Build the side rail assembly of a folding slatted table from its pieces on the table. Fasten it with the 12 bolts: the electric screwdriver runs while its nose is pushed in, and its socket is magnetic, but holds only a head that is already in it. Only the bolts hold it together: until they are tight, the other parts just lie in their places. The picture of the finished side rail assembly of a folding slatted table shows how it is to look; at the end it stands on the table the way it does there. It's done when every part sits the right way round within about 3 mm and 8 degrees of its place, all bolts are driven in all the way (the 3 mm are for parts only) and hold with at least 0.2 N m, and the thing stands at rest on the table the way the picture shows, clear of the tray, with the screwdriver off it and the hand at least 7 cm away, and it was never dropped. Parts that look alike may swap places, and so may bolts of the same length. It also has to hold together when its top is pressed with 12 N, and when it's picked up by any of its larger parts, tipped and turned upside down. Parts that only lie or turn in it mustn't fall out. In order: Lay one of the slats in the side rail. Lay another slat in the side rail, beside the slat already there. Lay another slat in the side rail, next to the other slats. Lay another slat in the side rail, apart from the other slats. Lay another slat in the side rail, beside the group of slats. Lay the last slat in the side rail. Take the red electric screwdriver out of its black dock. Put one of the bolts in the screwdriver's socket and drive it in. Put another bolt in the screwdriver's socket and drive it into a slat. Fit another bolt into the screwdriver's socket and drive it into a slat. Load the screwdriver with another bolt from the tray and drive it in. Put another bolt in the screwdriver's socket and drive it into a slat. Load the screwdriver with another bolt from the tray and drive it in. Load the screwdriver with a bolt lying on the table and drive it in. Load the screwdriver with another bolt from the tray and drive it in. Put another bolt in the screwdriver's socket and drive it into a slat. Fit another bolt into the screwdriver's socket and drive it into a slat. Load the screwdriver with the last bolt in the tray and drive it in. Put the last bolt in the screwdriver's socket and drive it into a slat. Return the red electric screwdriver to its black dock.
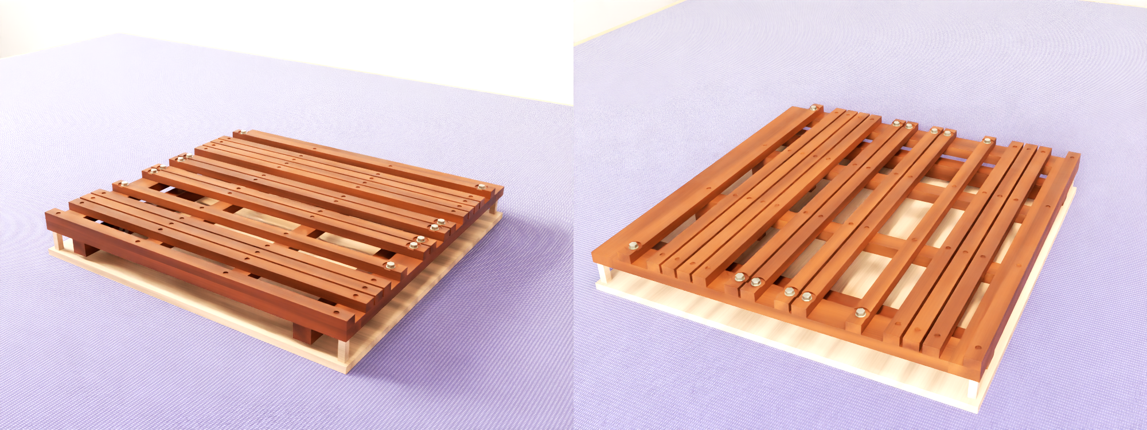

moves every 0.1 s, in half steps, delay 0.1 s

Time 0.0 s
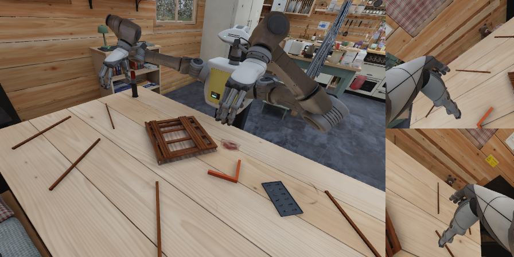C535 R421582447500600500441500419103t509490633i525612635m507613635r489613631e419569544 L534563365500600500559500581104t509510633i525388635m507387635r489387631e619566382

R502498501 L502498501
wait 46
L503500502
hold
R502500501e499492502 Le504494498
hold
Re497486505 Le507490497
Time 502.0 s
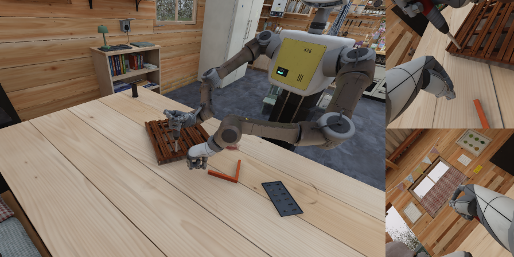C535 R501591386522479405409462487000t525584620i525593611m506550581r488543577e537591516 L517639375508600496599492488000t519455622i520444623m507452574r489455566e626578373

R511498516492500505500
R507496509496500502500
hold
hold
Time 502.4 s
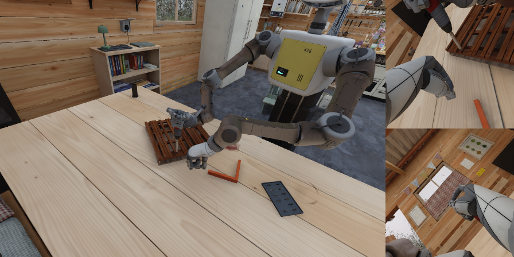C535 R502591388523475406409459488000t525584620i525593611m506550581r488543577e538592517 L517639375508600496599492488000t519455622i520444623m507452574r489455566e625578373

hold
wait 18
R503498502
R503504502
R502508501
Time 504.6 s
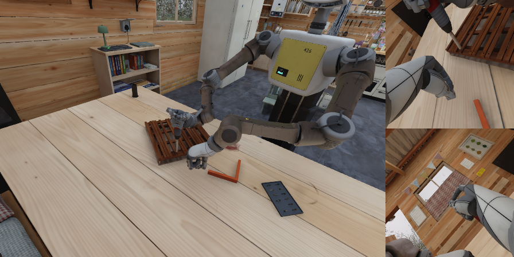C535 R502592388523475406410459488000t525584620i525593611m506550581r488543577e538592516 L517639375508600496599492488000t519455622i520444623m507452574r489455566e626578373

R502510501
R503508502
R503508502
R502510501r500500496
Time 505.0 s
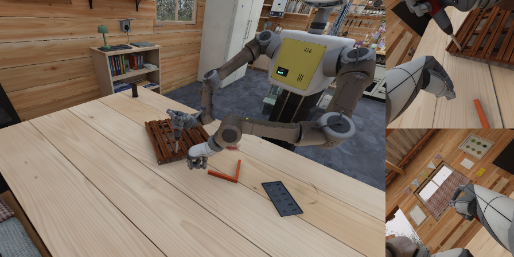C535 R502593388523476406410459488000t525584620i525593611m506550581r488543577e538592516 L517639375508600496599492488000t519455622i520444623m507452574r489455566e625578373

hold
hold
hold
hold
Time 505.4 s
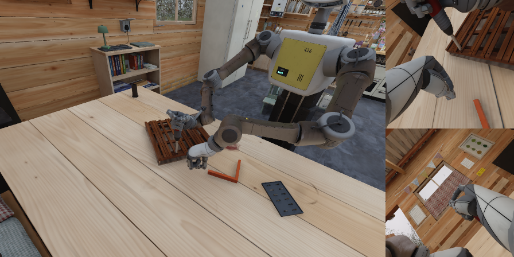C535 R502594387524476406410458488000t525584620i525593611m506550581r488543577e539592515 L517639375508600496599492488000t519455622i520444623m507452574r489455566e625578373

Re530534492
R502506504
R501510505
hold
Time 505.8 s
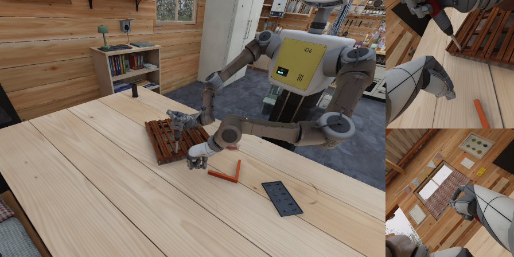C535 R502594388524476406410458488000t525584620i525593611m506550581r488543577e542596515 L517639375508600496599492488000t519455622i520444623m507452574r489455566e625578373

hold
R502508504
R502510504
hold
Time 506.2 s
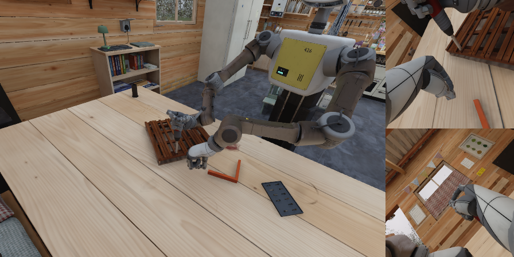C535 R502594388524476406410458488000t525584620i525593611m506550581r488543577e542597515 L517639375508600496599492488000t519455622i520444623m507452574r489455566e625578373

hold
hold
hold
hold
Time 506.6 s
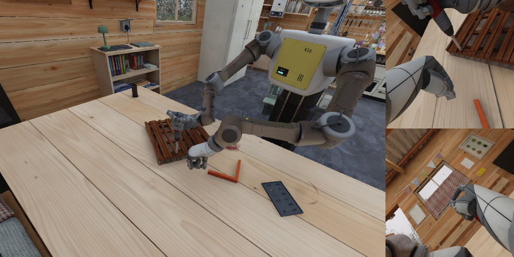C535 R502594387524477406410458488000t525584620i525593611m506550581r488543577e542597515 L517639375508600496599492488000t519455622i520444623m507452574r489455566e625578373

R500508504
hold
R502508504
R502510504
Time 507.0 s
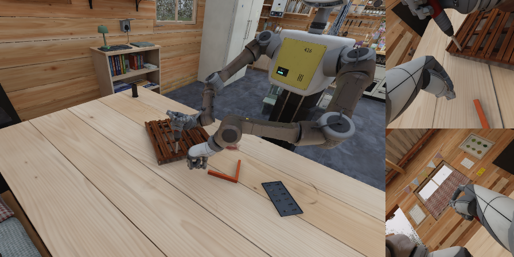C535 R502594388524476406410458488000t525584620i525593611m506550581r488543577e542597515 L517639375508600496599492488000t519455622i520444623m507452574r489455566e625578373

hold
hold
hold
hold
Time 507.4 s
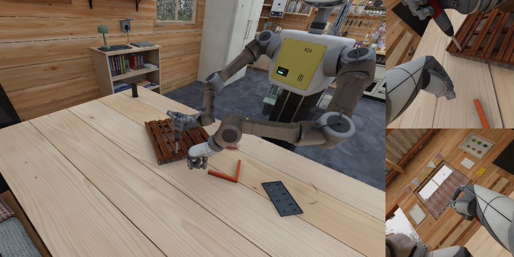C535 R502594388524477406410458488000t525584620i525593611m506550581r488543577e542597515 L517639375508600496599492488000t519455622i520444623m507452574r489455566e625578373

hold
hold
hold
R502510504
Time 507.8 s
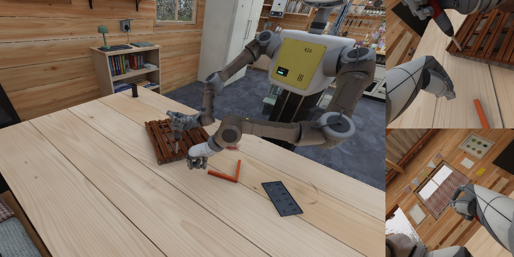C535 R502595388524477406410458488000t525584620i525593611m506550581r488543577e542597515 L517639375508600496599492488000t519455622i520444623m507452574r489455566e625578373

hold
hold
hold
R500508504
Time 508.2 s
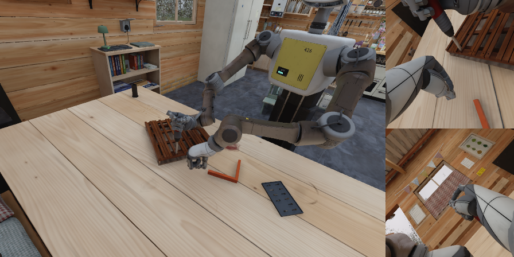C535 R502595387524477406410458488000t525584620i525593611m506550581r488543577e542597515 L517639375508600496599492488000t519455622i520444623m507452574r489455566e625578373

hold
hold
R502510504
hold
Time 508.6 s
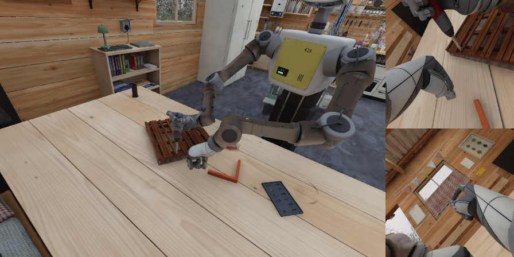C535 R502595387524477406410458488000t525584620i525593611m506550581r488543577e542597515 L517639375508600496599492488000t519455622i520444623m507452574r489455566e625578373

hold
R500508504
hold
hold
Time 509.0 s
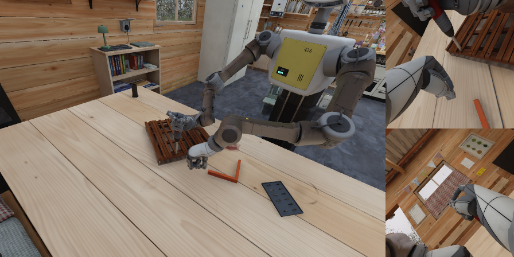C535 R502595387524477406410458488000t525584620i525593611m506550581r488543577e542597515 L517639375508600496599492488000t519455622i520444623m507452574r489455566e625578373

hold
hold
R502508504
Rm500500497r499501496
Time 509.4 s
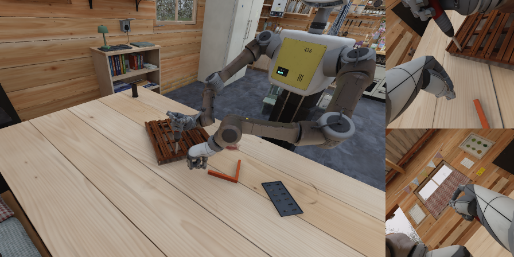C535 R502595388524477406410458487000t525583620i525593611m506549581r488542576e542597515 L517639375508600496599492488000t519455622i520444623m507452574r489455566e625578373

hold
hold
hold
hold
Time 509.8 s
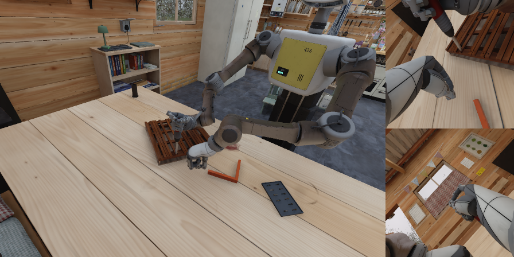C535 R502595387524477406410458488000t525583620i525593610m506549581r488542576e542597515 L517639375508600496599492488000t519455622i520444623m507452574r489455566e625578373

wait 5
R501510505
hold
L511500497
L530500492500502500500
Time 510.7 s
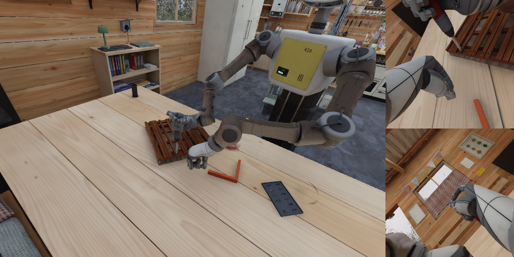C535 R502595388524477406410458488000t525583620i525592610m506549581r488542576e542597515 L517639375508600496599492488000t519455622i520444623m507452574r489455566e626578373

L552502487501510498500
L569502483505520496500
L578500479507528492500
L581500478510534492500
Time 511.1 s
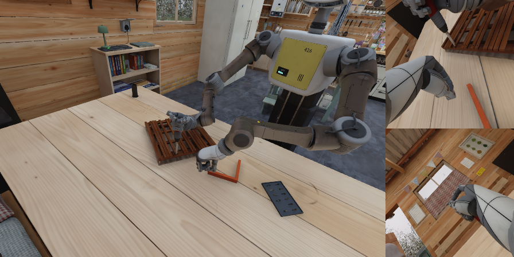C535 R502595388524477406410458488000t525583620i525591609m506549581r488542576e542597515 L528639372509600496597490478000t519455622i520444623m507452574r489455566e634578367

L579498477510536492500i500501500m500500501r500500501
L579498477510536492500t500501500i500499500m500500502r500501503
L580498480508536491500t499503500i499497500m499500505r500501505
L580496480509536489500t499504500i499496500m499500506
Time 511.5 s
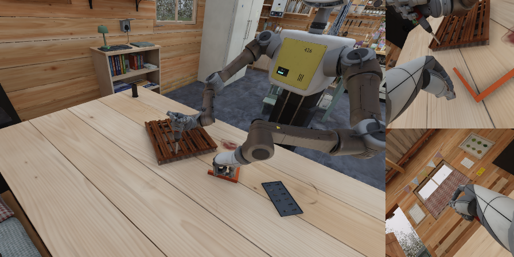C535 R502595387524477405410458488000t525582620i525591609m506549581r488542576e542597515 L548639367514599499586487451000t519456622i519443623m507453576r489456569e648574359

L581494478509536489500m500501504e527476479
L581494478511536490500m500500502r500500501
L581496478511536490500
L580496480509538489500
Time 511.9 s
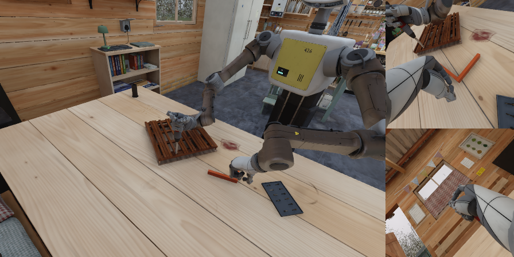C535 R502595387524477405410458488000t525582621i525591608m506549581r488542576e542597515 L565638363520598500569486429000t518459622i519440624m507453580r489457571e656570354

L581496478508538491500i500499500
L581494478508536491500
L581496478509536489500
L581498478509536489500
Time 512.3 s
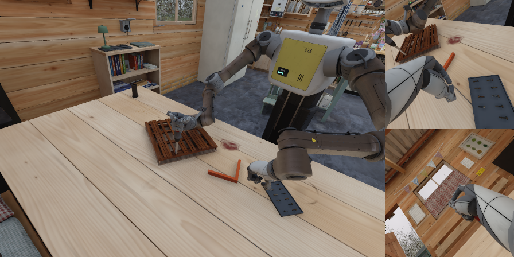C535 R502595387524477405410458488000t525582621i525590608m506549581r488542576e542597515 L580638359524597499550487415000t518459622i519439624m507453581r489457571e661568353

L580504480509536489500
L578510479508536491500
L569522483508532491500
L554538488505522491500
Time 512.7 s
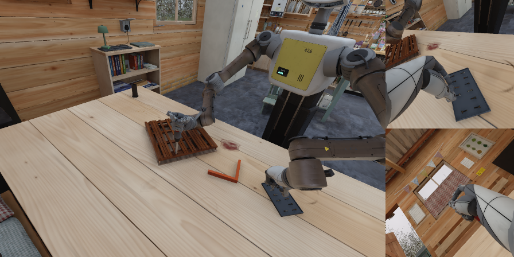C535 R502595387524477405410458488000t525582621i525590608m506549581r488542576e542597515 L597639355529596498526490404000t518459622i519439624m507453581r489457571e666567351

L534542494503514495500
Ri500491499 L514530499
L503518502e488504504
L501512503
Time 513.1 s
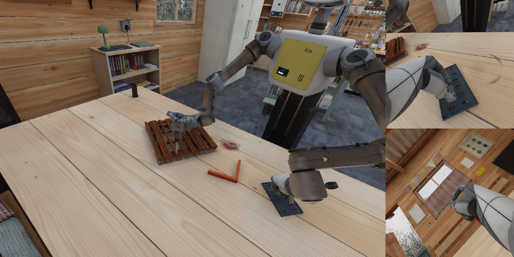C535 R502595387524478405410458488000t525582621i525590608m506549581r488542576e542597515 L604647353532595498517492402000t518459622i519439624m507453581r489457571e667570352

L500508504
L501506503
L499502502
L499502502
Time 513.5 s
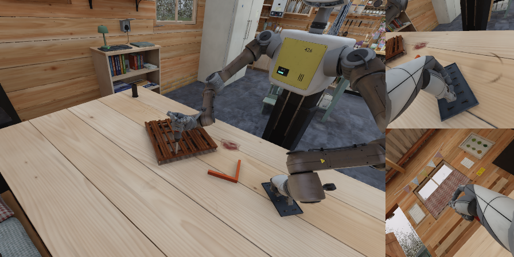C535 R502595387524478405410458488000t525582621i525589608m506549581r488542576e542597515 L604649353532595497517492402000t518459622i519439624m507453581r489457571e666570353

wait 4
Ri500492499
hold
hold
hold
Ri500492499
hold
hold
Ri500492499
hold
hold
Ri500492499
hold
hold
Ri500492499
hold
hold
Ri500492499
hold
hold
Ri500492499
hold
hold
hold
Ri500492499
L503500502
L510502503
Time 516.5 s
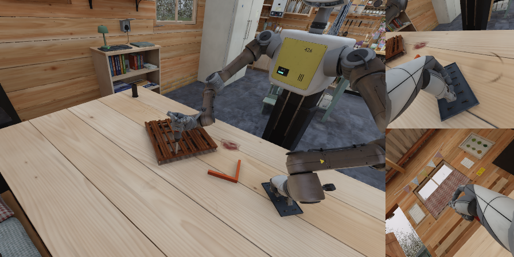C535 R502595387524477405410458488000t525581621i525587606m506549581r488542576e542597515 L603649353532595497517491402000t518459622i519439624m507453581r489457571e666571353

L513506505500502500500
Ri500493499 L513508505
L510508506
L507508504
